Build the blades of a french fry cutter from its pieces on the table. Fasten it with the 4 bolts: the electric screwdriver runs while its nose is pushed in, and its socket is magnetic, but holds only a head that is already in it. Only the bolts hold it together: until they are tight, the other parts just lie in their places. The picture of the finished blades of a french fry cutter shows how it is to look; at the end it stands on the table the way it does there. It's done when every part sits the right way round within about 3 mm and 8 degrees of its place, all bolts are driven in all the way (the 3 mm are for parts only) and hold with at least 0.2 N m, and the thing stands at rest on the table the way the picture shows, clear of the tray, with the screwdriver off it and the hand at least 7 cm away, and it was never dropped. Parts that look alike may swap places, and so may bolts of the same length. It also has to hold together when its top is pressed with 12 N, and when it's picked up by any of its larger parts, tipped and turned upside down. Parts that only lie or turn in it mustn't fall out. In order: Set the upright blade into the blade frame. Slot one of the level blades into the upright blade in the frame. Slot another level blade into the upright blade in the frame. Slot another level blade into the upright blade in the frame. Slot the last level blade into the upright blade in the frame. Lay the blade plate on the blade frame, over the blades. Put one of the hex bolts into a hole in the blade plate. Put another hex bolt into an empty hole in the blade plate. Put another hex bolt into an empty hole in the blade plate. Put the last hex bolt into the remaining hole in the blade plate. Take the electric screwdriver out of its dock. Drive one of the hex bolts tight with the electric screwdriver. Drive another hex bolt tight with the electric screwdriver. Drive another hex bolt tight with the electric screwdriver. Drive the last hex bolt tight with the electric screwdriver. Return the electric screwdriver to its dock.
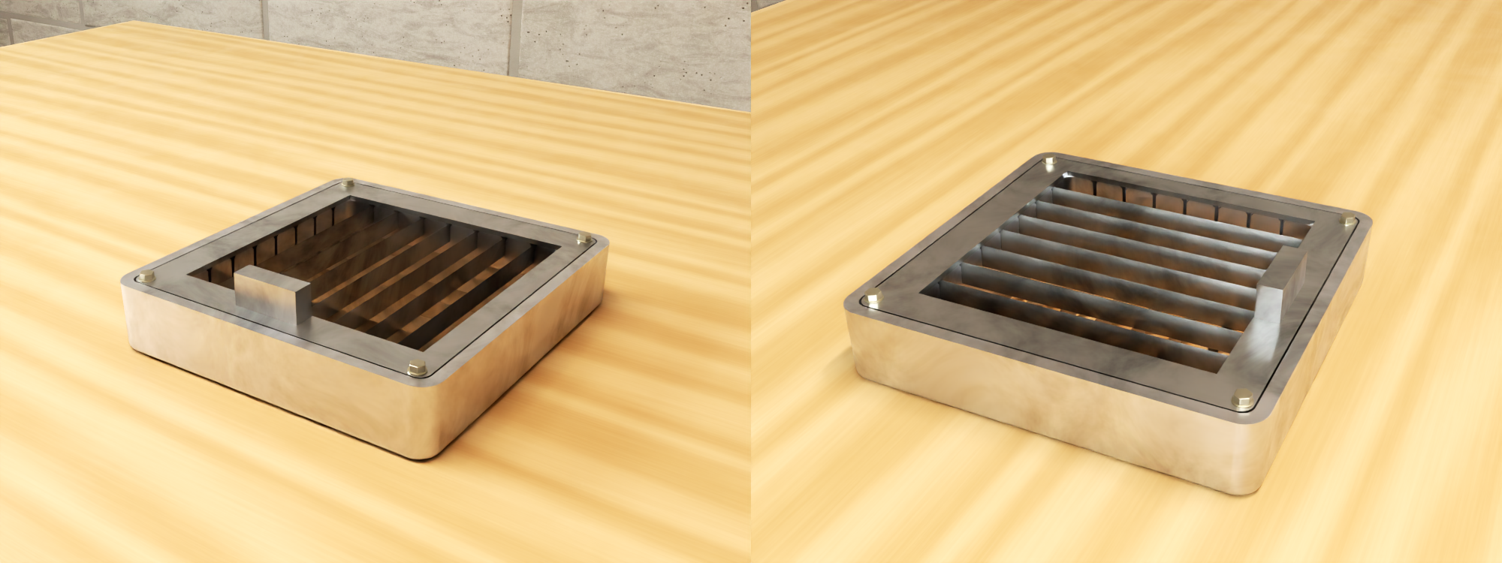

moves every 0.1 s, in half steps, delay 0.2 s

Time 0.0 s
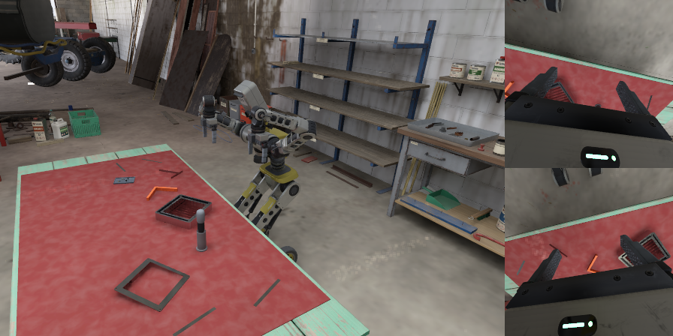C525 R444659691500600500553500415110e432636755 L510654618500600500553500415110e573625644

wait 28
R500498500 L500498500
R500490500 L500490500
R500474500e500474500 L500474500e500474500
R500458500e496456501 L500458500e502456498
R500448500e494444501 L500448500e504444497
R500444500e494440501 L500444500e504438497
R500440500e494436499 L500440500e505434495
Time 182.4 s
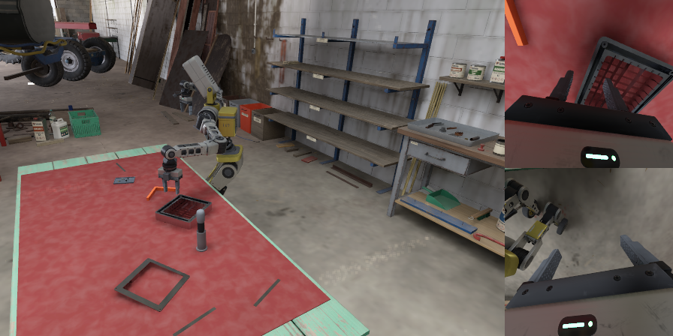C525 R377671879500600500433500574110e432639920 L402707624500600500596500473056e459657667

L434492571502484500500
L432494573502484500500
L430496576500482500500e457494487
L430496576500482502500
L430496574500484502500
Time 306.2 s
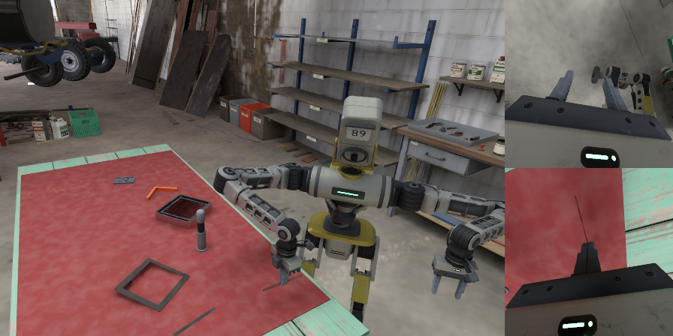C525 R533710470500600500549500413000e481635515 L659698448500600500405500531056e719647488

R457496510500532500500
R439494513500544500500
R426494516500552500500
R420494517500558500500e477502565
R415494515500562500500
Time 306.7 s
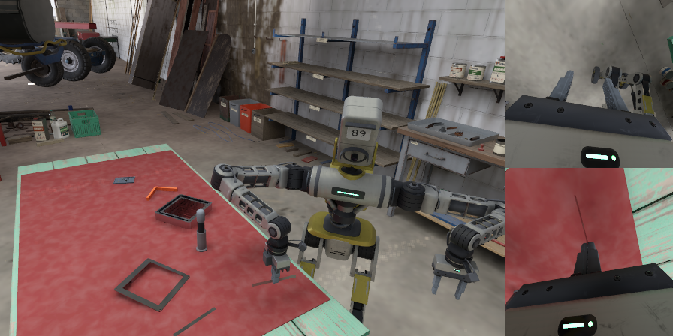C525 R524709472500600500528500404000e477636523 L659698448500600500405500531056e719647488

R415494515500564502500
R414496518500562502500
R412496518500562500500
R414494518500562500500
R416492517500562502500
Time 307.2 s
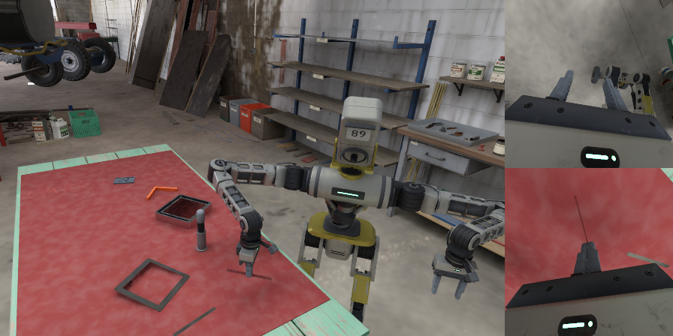C525 R501708476500600500470500404000e472638541 L659698448500600500405500531056e720647488

R416492517500562502500
R414492520500562500500
R414492520500562500500e499502529
R414492520500562502500 Le500498500
R414492520500562502500e501502516
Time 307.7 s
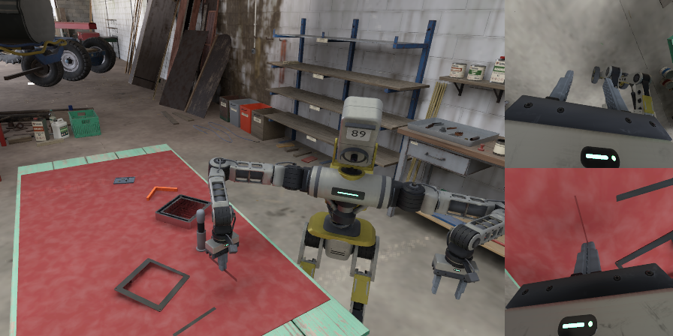C525 R478706482500600500422500438000e471642553 L659698448500600500405500531056e720647488

R416492519500562500500
R416492519500560500500
R415496524500560502500
R418494527500562502500
R421494533500562502500
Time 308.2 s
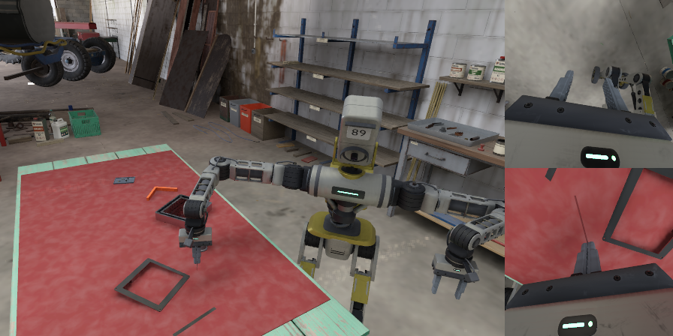C525 R454704487501600500400501492000e471642557 L659698448500600500405500531056e720646488

R424496538500562502500
R427496544500562500500
R433496547500558500500
R441496547500554502500
R445498546500550502500
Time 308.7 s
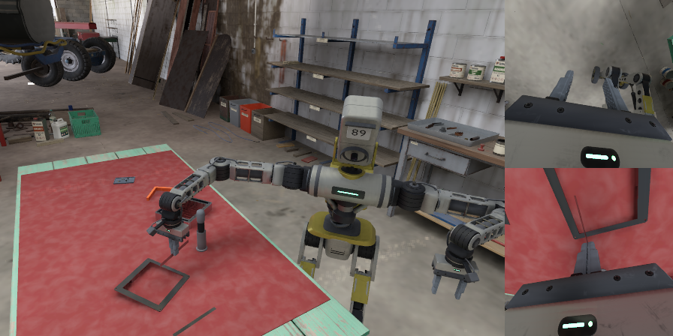C525 R433702497501600500413501549000e471643558 L659698448500600500405500531056e720646488

R447500546500548500500
R452502547500550500500
R454502549500554502500
R455502557500558502500
R459502566500560500500
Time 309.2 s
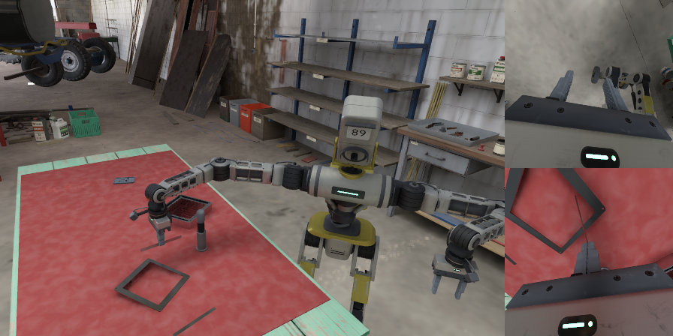C525 R418702510501600500447501585000e471644558 L659698448500600500405500531056e720646488

R466502573502560500500
R475500574502558500500
R485500566500550500500
R492500558500542502500
R495500554500538502500
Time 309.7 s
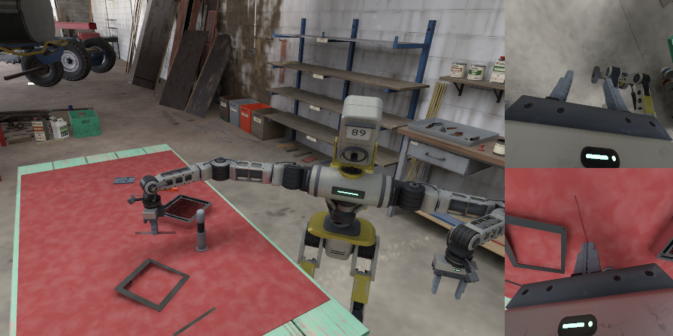C525 R408702528501600500501500600000e471645562 L659698448500600500405500531056e720646488

R497500551500538500500
R500500559500544500500e508518535
R504502568500550500500
R512504577500556500500e520534553
R516504578500560500500 Le500496500
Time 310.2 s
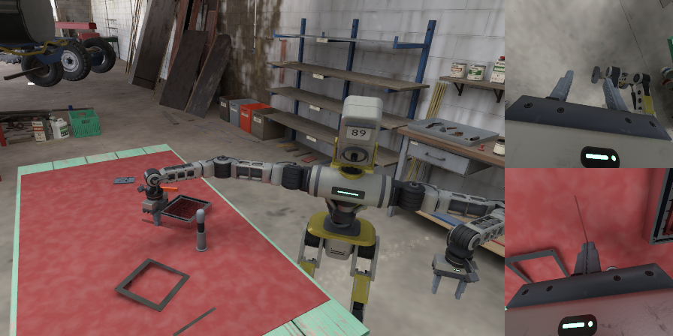C525 R407702544500600500540500592000e473648572 L659698448500600500405500531056e720647488

R524506579498562500500e531540559
R531506580498562500500
R538510574496562499500
R542508574496562499500
R546510573496562499500
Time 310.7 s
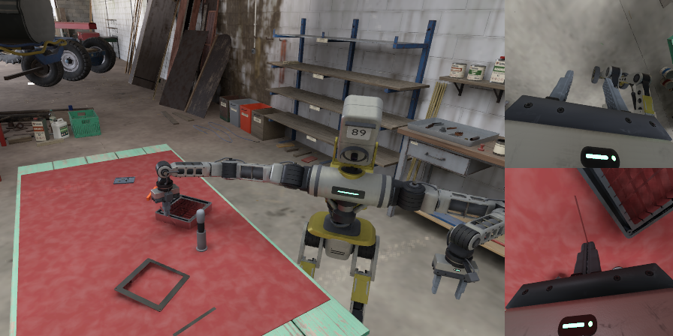C525 R413704565499600498583502556000e481657588 L659698448500600500405500531056e720646488

R548512573496562499500
R548512573496562499500
R545512569496560499500e553514547
R542510566495556497500e551498546
R539508558495550497500
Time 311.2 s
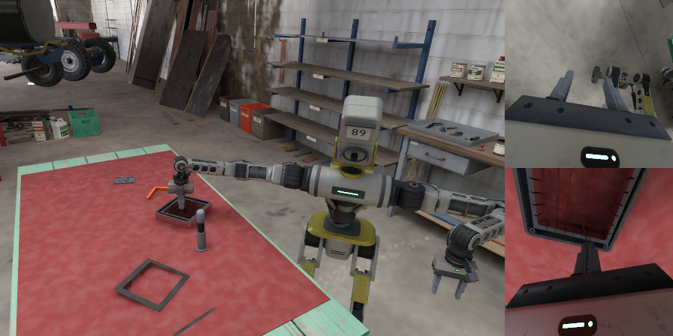C525 R425706585498600495600502500000e495666603 L659698448500600500405500531056e720646488

R528510544497538496500
R519518529498524498500
R509526517500512500500
R503528506
R500520500
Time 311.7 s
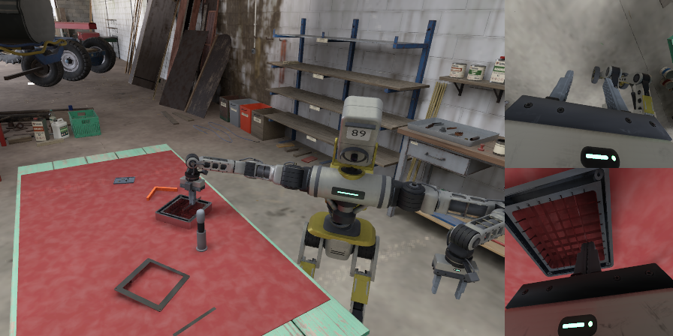C525 R434710599497600493592500460000e506667612 L659698448500600500405500531056e720647488

hold
hold
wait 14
R498500500
R492504501
R488508500
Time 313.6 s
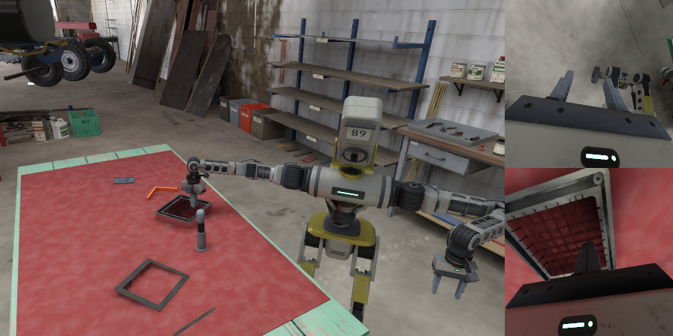C525 R434714600497600493591500459000e507668612 L659698448500600500405500531056e719647488

R488508500500498500500
R492506501
R496502501
hold
hold
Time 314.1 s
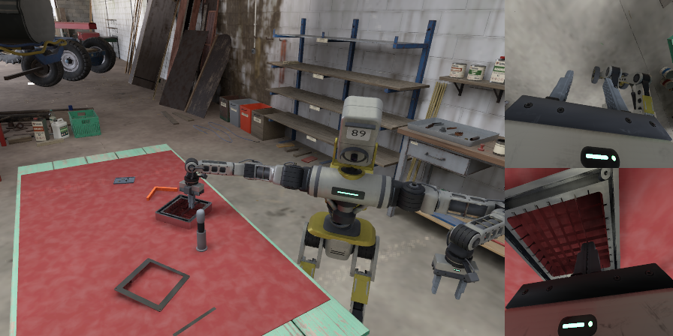C525 R432715600497600493591500460000e505668611 L659698448500600500405500531056e719647488

R500500500
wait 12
R500502500
R500504500500498498500
R500504502
R500504500
R500504500
R500504500
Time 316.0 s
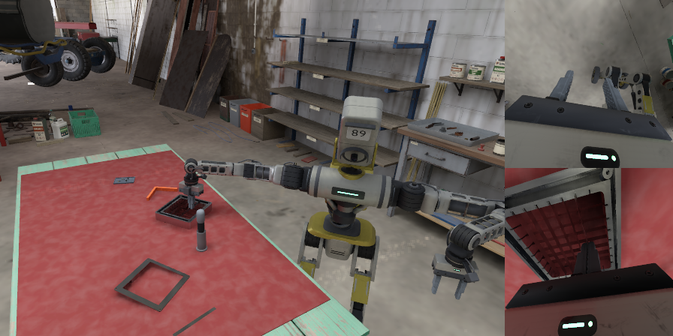C525 R432716600498600493592499460000e504668610 L659698448500600500405500531056e719647488

R500504500
R500504500
R500506500
R500506502
R501504504
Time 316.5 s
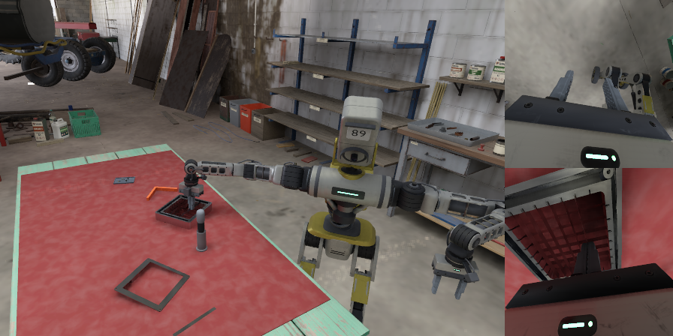C525 R432717600498600493592499460000e505668610 L659698448500600500405500531056e719647488

R501504504
R500506502
R500506502502500500500
R500504502504500499500
R502504502
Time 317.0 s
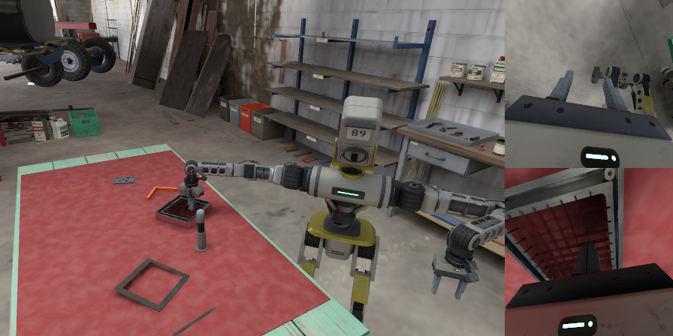C525 R432719600498600493592499460000e505669610 L659698448500600500405500531056e720647488

R502504502502500500500
R500504502504500497500
R498506502504500497500
R500506502504500497500
R500506500506500499500
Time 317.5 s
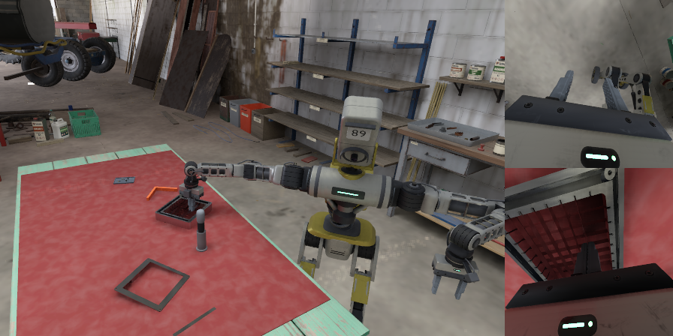C525 R432720600499600496592499460000e504668610 L659698448500600500405500531056e720647488

R500508500506500499500
R500508500504500497500
R500508500
R500508500
hold
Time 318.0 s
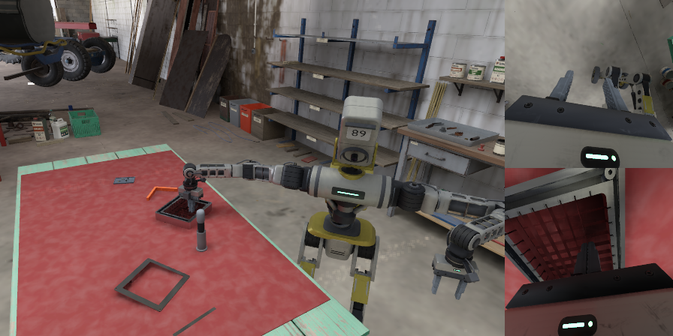C525 R432721600501600500592499460000e503668609 L659698448500600500405500531056e719647488

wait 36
R500508500500500500514
R500508500500500500510
hold
R500504498
hold
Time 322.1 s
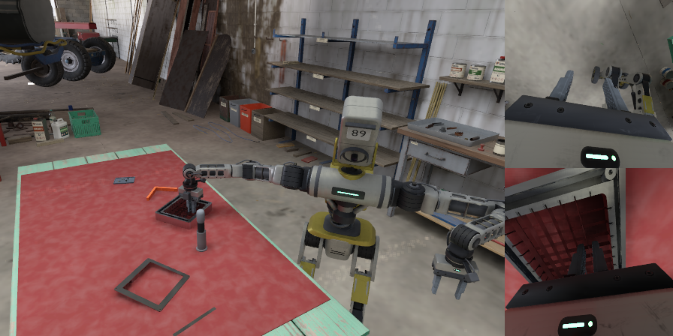C525 R432722600501600500592500460010e503668609 L659698448500600500405500531056e719647488

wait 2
R500494498
R499480496
R499460496
R500446500500500500540e496488503
R500448502500500500540
R500460500498500500540
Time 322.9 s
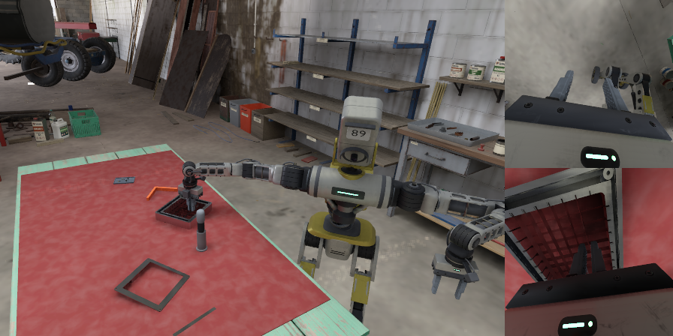C525 R432717600501600500592499460010e503666610 L659698448500600500405500531056e719647488

R500476498500500500513
R500492500
hold
hold
hold
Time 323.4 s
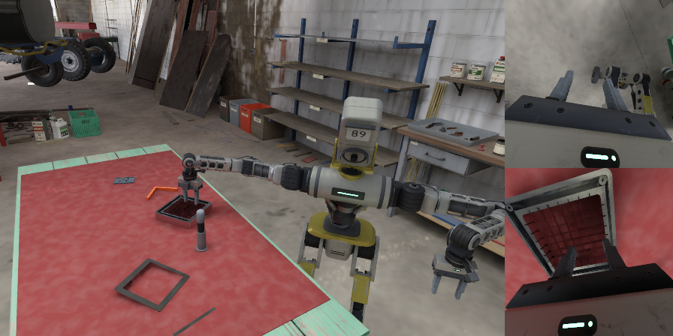C525 R432708600501600500592500460050e502664610 L659698448500600500405500531056e719647488

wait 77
R497500494500498500500
R491498483500492500500
R482494467500482500500
R472490446500472500500
R463488429500466500500e455490463
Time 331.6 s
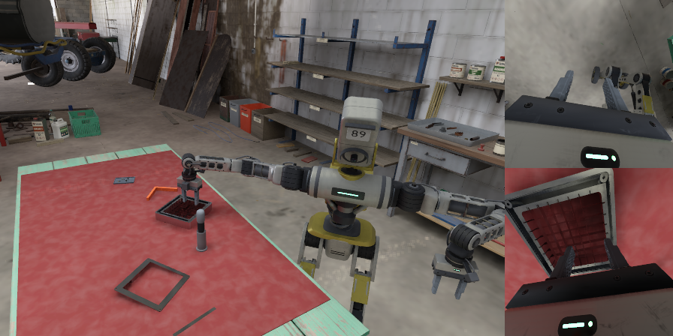C525 R431708599501600500593500462055e501663610 L659698448500600500405500531056e719647488

R459488418500460500500
R457488410498458500500
R457488408500456500500
R457488410500456500500
R461488409500456500500
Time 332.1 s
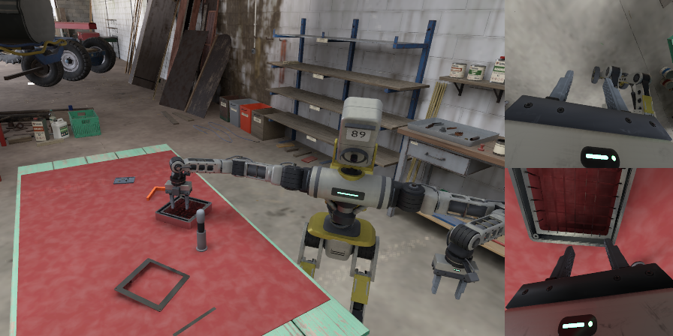C525 R421705579501600500600499495055e489659599 L659698448500600500405500531056e719647488

R469490410500454500500
R475492407498454500500
R481496408498456500500
R491498414500462502500
R498498423500466502500
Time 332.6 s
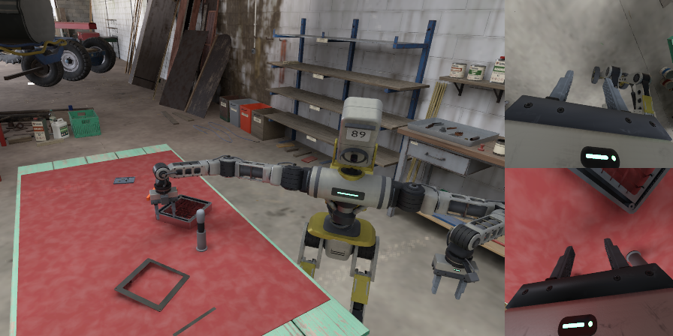C525 R412702557501600500594499533055e477651582 L659698448500600500405500531056e719647488

R500498435500470500500
R501500441500474500500
R504500434498472500500
R513500425498466500500e493484461
R521504415500458500500
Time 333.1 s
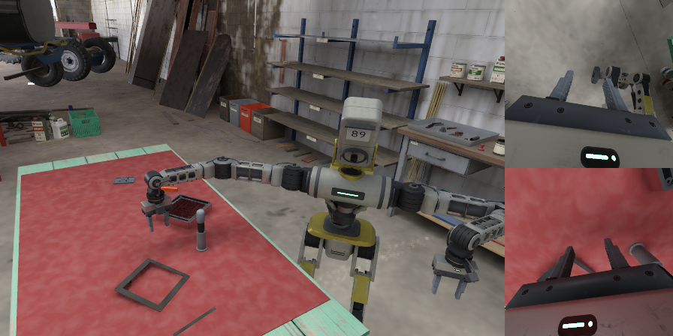C525 R410702534501600501577499564055e473647569 L659698448500600500405500531056e719647488

R531510411500454500500
R539514412500456500500
R546512416500456500500e499492470
R550512418500456500500 Le500504500
R554514419498456500500e500492467
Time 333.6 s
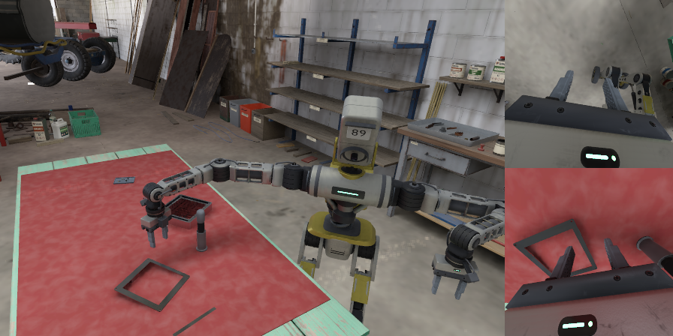C525 R417704511501600501547499588055e471645558 L659698448500600500405500531056e719646488

R558516416498456500500
R558514416500456500500
R558520418500456500500
R556520417500456500500
R556520417500456500500
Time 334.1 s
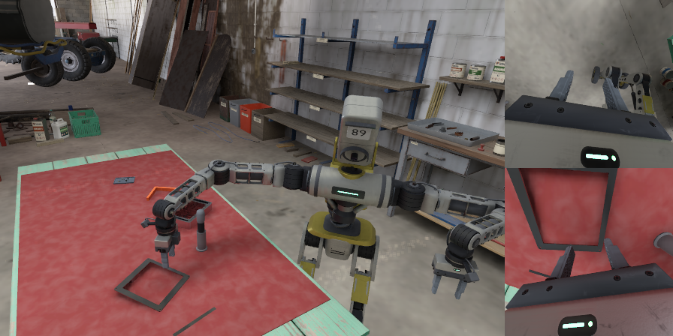C525 R432708488500600501506499600055e471643548 L659698448500600500405500531056e720646488

R556520417500456498500
R554518419498456498500
R555518421498458500500
R555518421500458500500e526502428
R553518423500458500500 Le500506500
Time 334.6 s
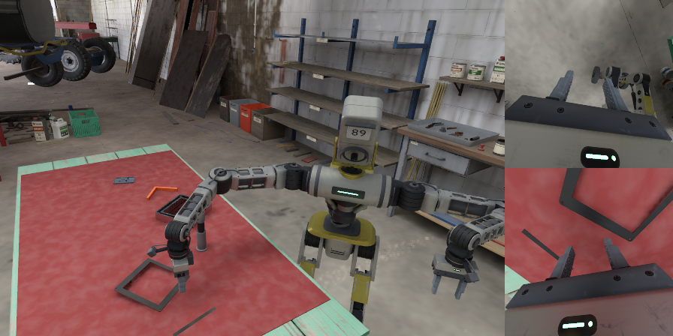C525 R447713465501600501464500593055e474644531 L659698448500600500405500531056e720646488

R547518435500464500500e530510440
R536522451500472500500
R521530468498482500500
R509544484
R503540493500498500500
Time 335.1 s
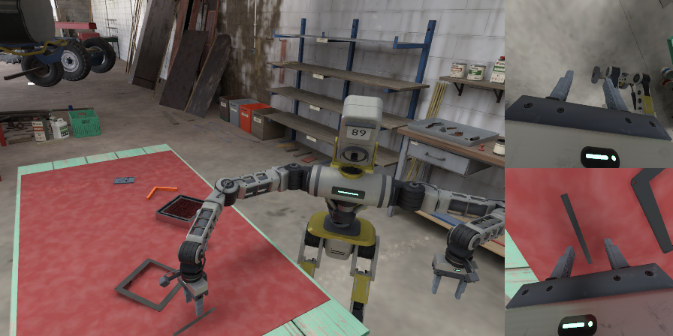C525 R460718447500600501434499575055e481647513 L659698448500600499405500531056e720646488

R500532498
R498526500
R498520500
R498512500
hold
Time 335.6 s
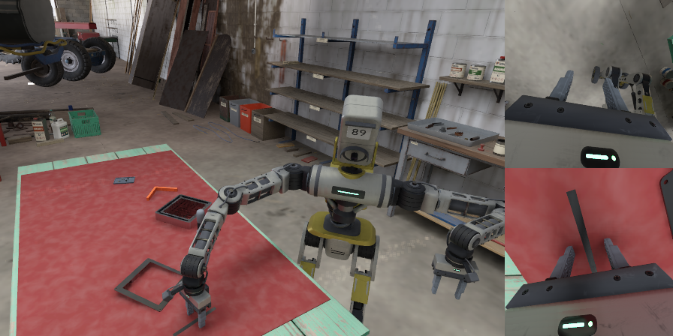C525 R462728445500600501431500573055e484652510 L659698448500600500405500531056e720646488

hold
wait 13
R498512500500500500475
R498512500500498500500
R498512502502498500462
R499512504502498500500
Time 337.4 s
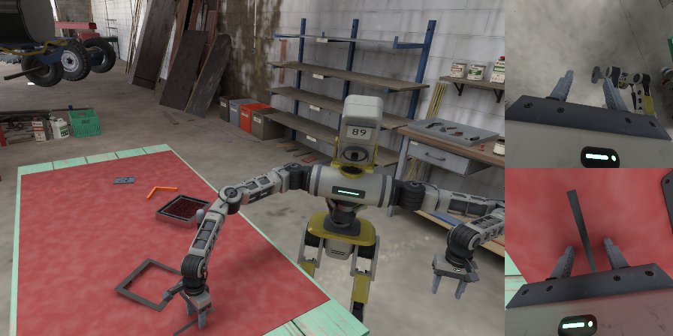C525 R461728445500600500431500573043e484652510 L659698448500600500405500531056e720646488

hold
hold
R499512504502500500493
hold
hold
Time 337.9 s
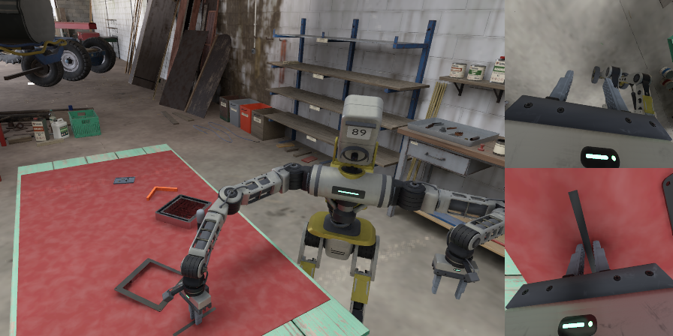C525 R461728444500600500431500572011e484652510 L659698448500600500405500531056e720646488

hold
R499512504502500500495
hold
R504512499
hold
R500502498500500500500
